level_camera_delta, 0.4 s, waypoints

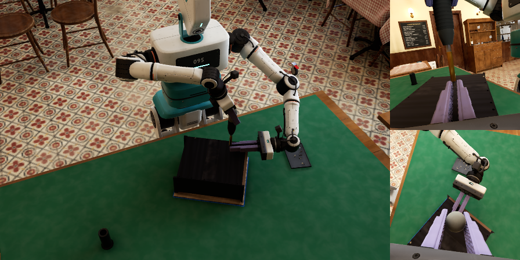R 139 1066 1119, 38 91 16, 37 0 -93, 33. L 141 1237 1117, -100 4 -3, -3 0 100, 9. Base. Camera 2160, -1 71 70, 100 2 0

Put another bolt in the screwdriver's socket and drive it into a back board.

R500494500500500500467 L520499503501500499501 B500500500
